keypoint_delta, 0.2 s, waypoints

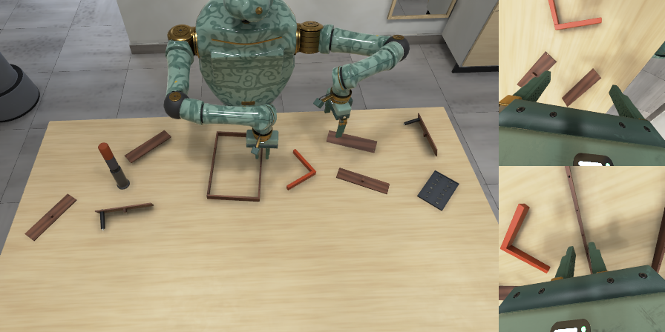R 33 1108 829, 1 100 0, -100 1 6, 26. L 289 1008 903, 0 100 1, -21 -1 98, 110. Base. Camera 1190, -1 82 58, 100 1 0

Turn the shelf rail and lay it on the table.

R500501499 L500500500499500500500500500 B500500500
